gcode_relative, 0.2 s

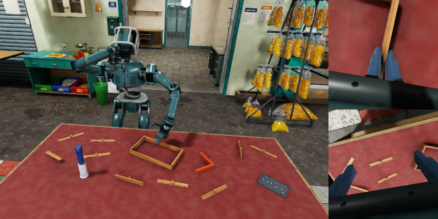R 353 -7 1157, 0 0 -100, 0 100 0, 110. L 538 317 780, -16 -39 -91, -92 40 -1, 9. Base. Camera 1646 427 1625, -88 -5 -47, -8 100 3

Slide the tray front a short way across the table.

T2 G91 G1 X-0.6 Y0.4 Z-0.2 A0.0 B0.0 C0.0 S0.0
